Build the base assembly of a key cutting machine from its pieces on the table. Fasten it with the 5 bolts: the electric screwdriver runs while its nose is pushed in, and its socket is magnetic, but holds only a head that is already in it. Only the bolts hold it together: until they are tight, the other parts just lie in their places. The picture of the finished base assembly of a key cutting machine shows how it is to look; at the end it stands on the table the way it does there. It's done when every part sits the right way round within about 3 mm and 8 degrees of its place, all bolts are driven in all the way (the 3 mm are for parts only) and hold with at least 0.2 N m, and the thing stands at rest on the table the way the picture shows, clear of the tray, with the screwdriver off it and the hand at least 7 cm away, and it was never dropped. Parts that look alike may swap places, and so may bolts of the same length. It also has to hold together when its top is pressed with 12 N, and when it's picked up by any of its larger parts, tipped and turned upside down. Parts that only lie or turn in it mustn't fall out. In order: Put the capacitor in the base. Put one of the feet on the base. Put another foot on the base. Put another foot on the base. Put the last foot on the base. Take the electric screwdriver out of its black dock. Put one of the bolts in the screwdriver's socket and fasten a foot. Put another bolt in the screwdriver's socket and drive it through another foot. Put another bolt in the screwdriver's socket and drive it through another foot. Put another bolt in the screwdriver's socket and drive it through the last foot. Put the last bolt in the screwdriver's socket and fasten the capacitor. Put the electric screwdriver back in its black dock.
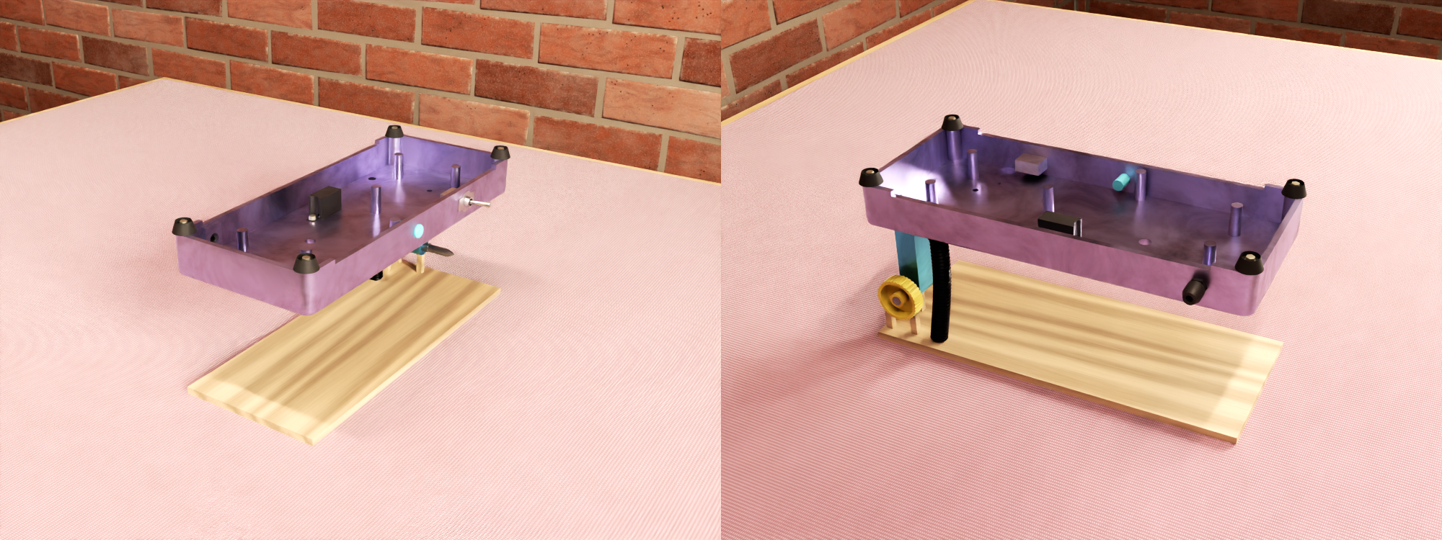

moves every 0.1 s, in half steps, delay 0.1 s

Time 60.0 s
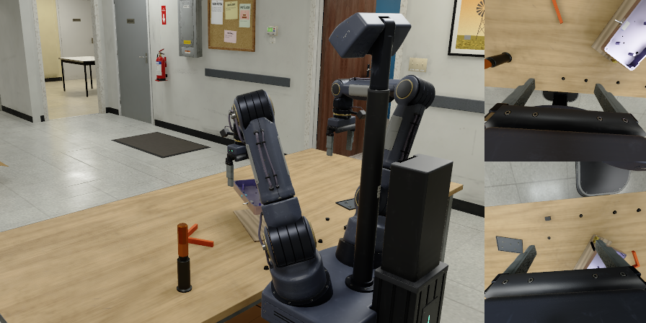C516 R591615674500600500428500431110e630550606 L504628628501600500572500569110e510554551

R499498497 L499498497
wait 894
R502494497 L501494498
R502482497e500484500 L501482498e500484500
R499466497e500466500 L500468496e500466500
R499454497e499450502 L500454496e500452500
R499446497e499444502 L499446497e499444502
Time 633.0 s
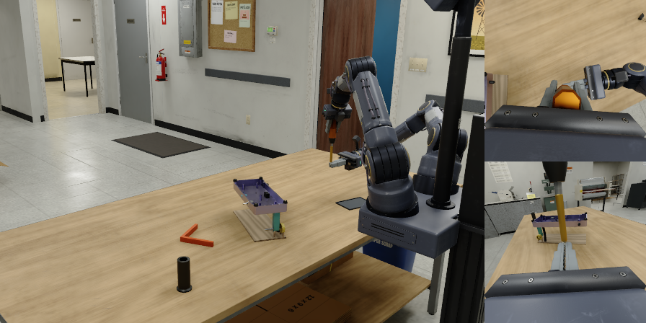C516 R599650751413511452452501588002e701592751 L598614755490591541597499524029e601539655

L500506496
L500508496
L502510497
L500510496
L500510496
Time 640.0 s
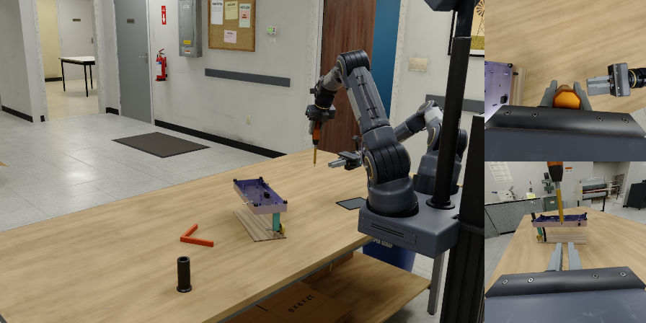C516 R598650751413511452452501588010e701592751 L576613741487591540595499532029e592534645

R501500498 L418510447500492500500
R503500499 L419510448500492500500
R506500499 L424508448500492500500
R507500500 L422508447498492499500
R506498501 L421508449500492500500
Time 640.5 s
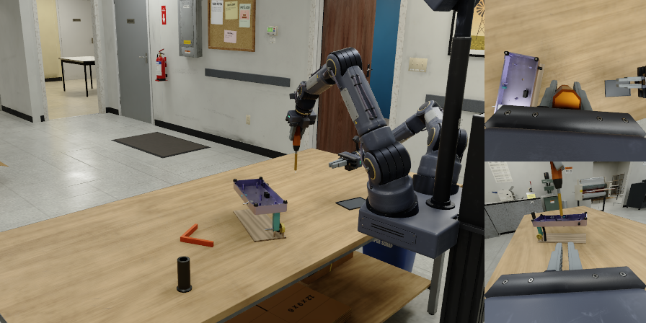C516 R599651752413511452452501588010e702592751 L554616728484591539592499539029e583532636

R506498501 L423508450500492500500
R509500501 L424508448500492500500
R509500501 L424508448500492500500
R508500502 L427512450502492501500
R508498502 L436520456501492503500
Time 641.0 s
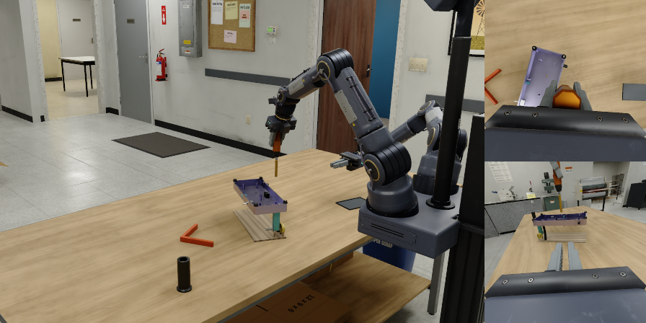C516 R601651753413511452452501588010e703592750 L533619715481591538589499546029e575533629

R506498501 L456536468499494502500
R504498500 L477542484
R504500500 L491538492
L498528496
L500514496
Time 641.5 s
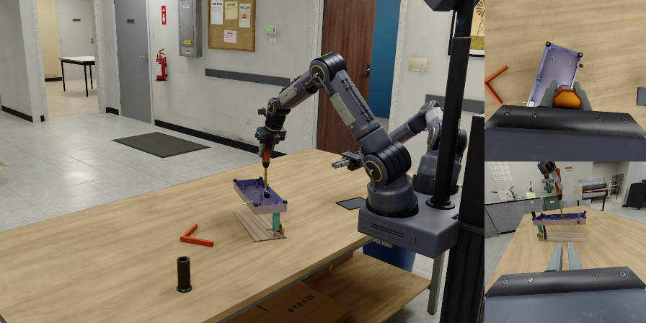C516 R602651754413511452452501588010e703592750 L524628710479591537587500549029e570536628

hold
hold
hold
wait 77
L500502496
L501506494
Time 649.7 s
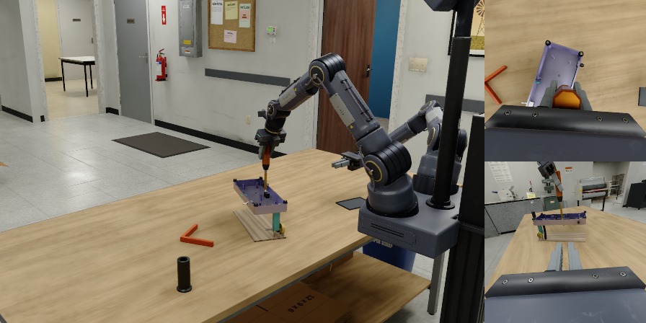C516 R603651754413511452452501588010e703592750 L524630710479591537587500549029e569536629

L501506494
L500502496
L500500496
L500500496
L500502496
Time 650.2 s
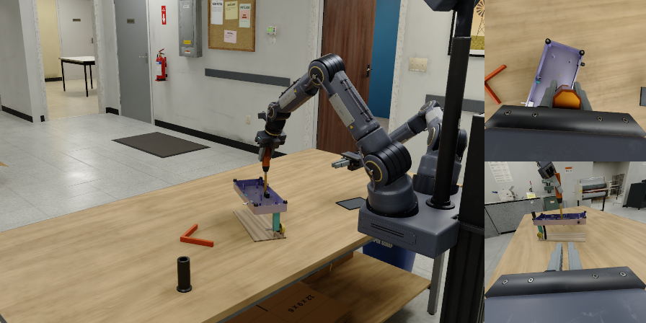C516 R603651754413511452452501588010e703592750 L524632709479591537587500549029e569537629

L501502498
L501500498
L501500498
hold
L500500496
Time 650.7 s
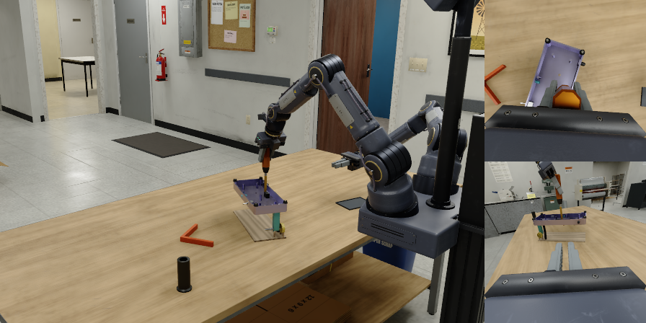C516 R603651754413511452452501588010e703592750 L524633709479591537587500549029e568537630

hold
hold
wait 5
L501500498
L501502498
L501502498
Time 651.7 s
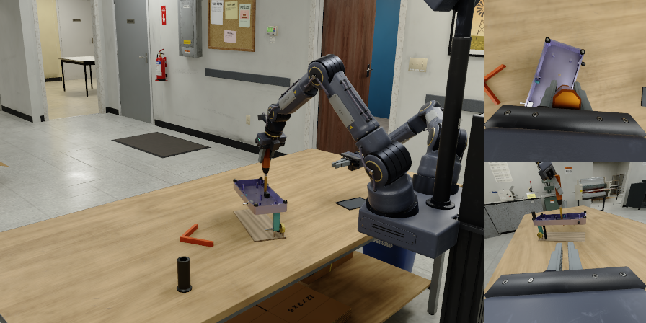C516 R603651754413511452452501588010e703592750 L524634709479591537587500549029e568537630

L500502496
hold
L500500496
hold
L501498498
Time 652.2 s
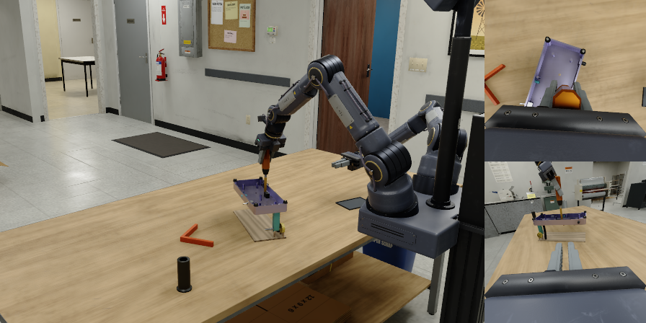C516 R603651754413511452452501588010e703592750 L524635709479591537587500549029e568537630

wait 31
L502498497
hold
L503498495
L503498495501500498500
hold
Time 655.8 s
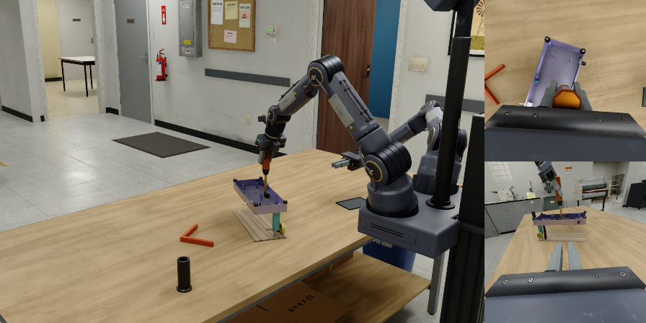C516 R603651754413511452452501588010e703592750 L524635709479590537587500549029e568537630

hold
L502498497
hold
hold
L501498498
hold
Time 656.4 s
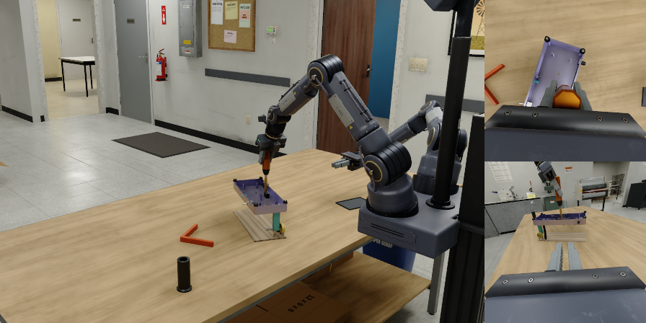C516 R603651754413511452452501588010e703592750 L524635709479590537587500549029e568537630

L498498499
hold
hold
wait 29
L502500497
L502504497
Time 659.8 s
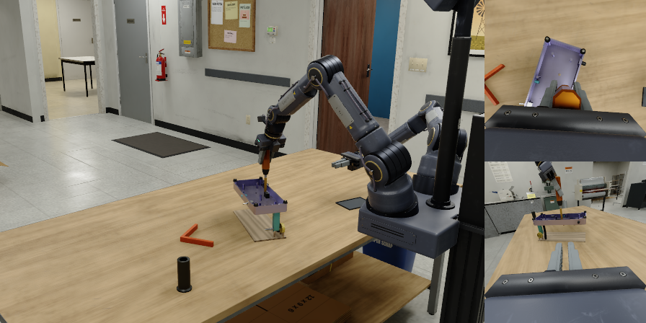C516 R603651754413511452452501588010e703592750 L524635709480591537587500549029e568538630

L502506497
L502508497
L502510497
hold
hold
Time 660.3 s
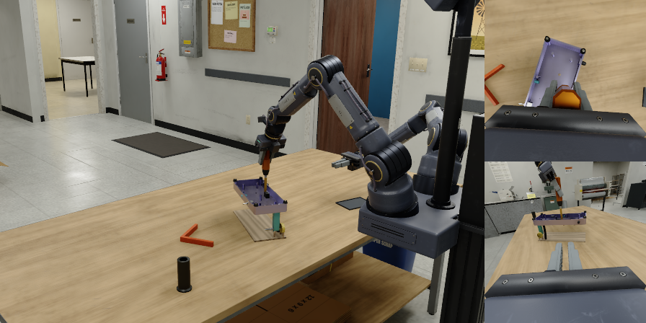C516 R603651754413511452452501588010e703592750 L524636709479590537587500549029e568538631

L502508497
hold
L502510497
hold
hold
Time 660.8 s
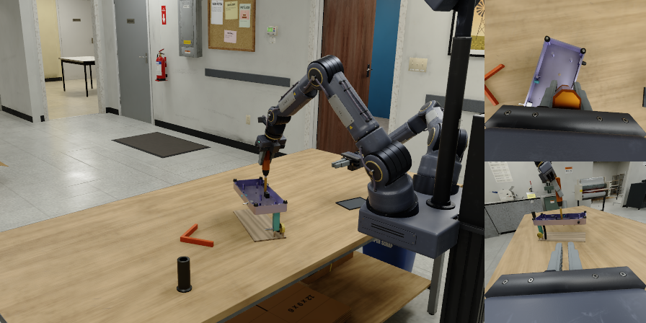C516 R603651754413511452452501588010e703592750 L524636709479590537587500549029e568538631

hold
L502510497
hold
hold
hold
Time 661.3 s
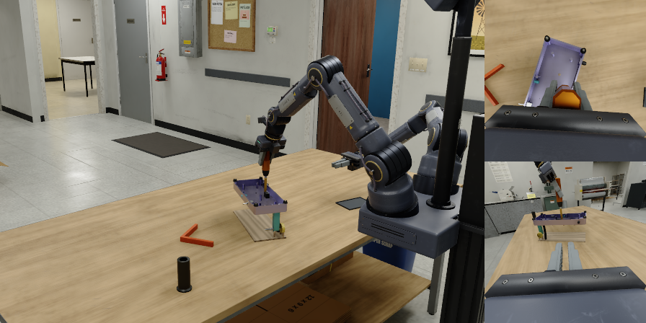C516 R603651754413511452452501588010e703592750 L524636709479590537587500549029e568538631

hold
L502510497
hold
hold
hold
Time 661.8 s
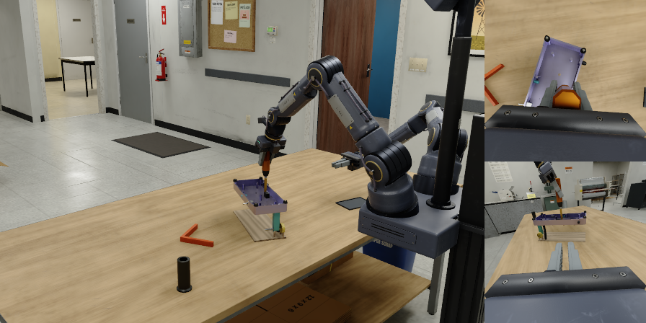C516 R603651754413511452452501588010e703592750 L524637709479590537587500549029e568538631

hold
L502510497
hold
hold
hold
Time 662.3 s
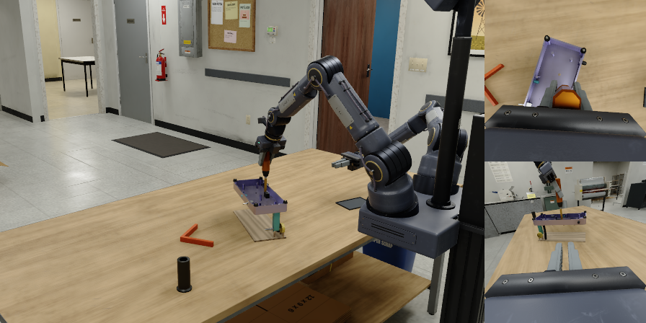C516 R603651754413511452452501588010e703592750 L524637709479590537587500549029e568538631

L502510497
hold
hold
L502510497
hold
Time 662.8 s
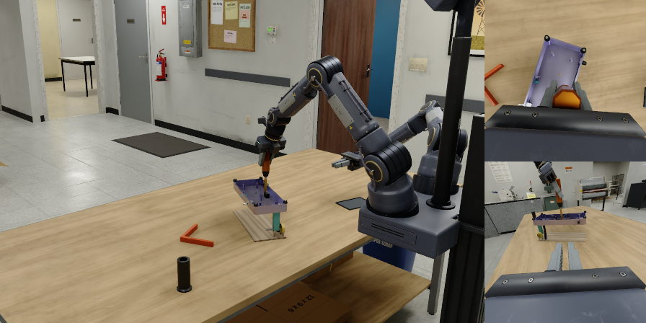C516 R603651754413511452452501588010e703592750 L524637709479590537587500549029e567538631

L502510497
hold
L502510497
hold
L502510497
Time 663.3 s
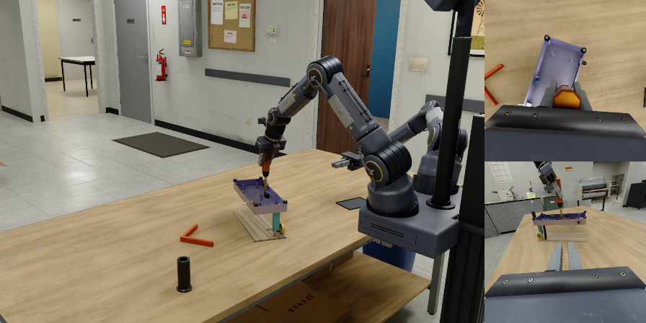C516 R603651754413511452452501588010e703592750 L524637709479590537587500549029e567538631

hold
L502512497
hold
hold
hold
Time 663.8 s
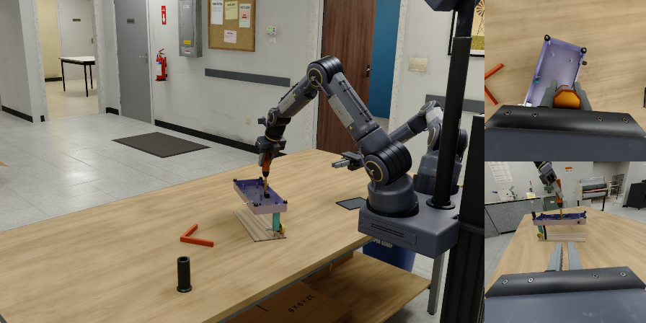C516 R603651754413511452452501588010e703592750 L524637709479590537587500549029e567538631

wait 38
L502510497
L502506497
L502502497
L502498497
L502496497
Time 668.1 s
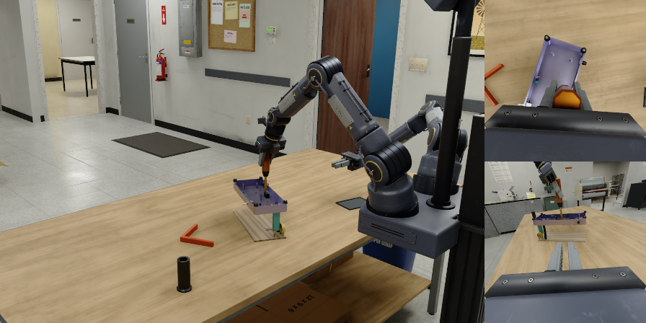C516 R603651754413511452452501588010e703592750 L524637709479590537587500549029e567538631

L501494498
L501490498
L501478498
L502462497
L499450490500498500500
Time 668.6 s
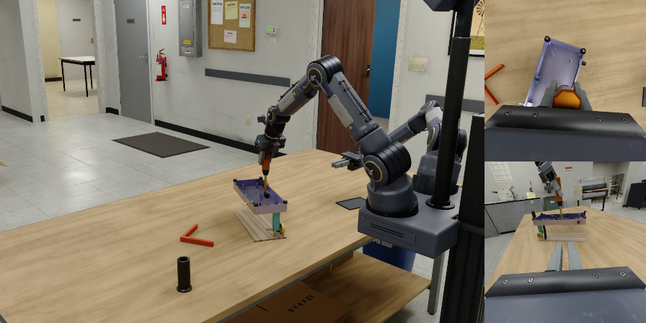C516 R602651754413511452452501588010e703592750 L524635709480591537587499549029e568537630

L493444481498496499500
L478452456499486497500
L462472428498478496500
L457482413496474495500
L457482410496472495500
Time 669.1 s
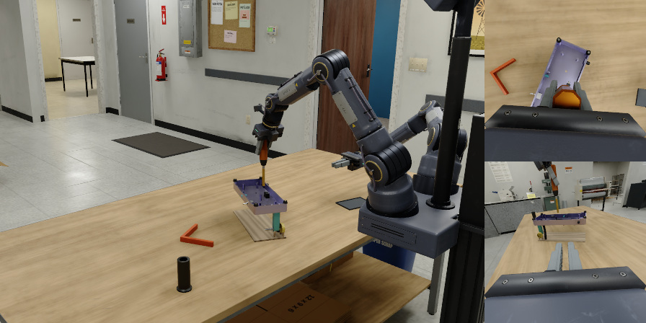C516 R603651754413511452452501588010e703592750 L520623700478591534582499557029e570532622

L457482410496472495500
L457484410496472495500
L457486410498472496500
L455488409497472498500
L455488409497472498500
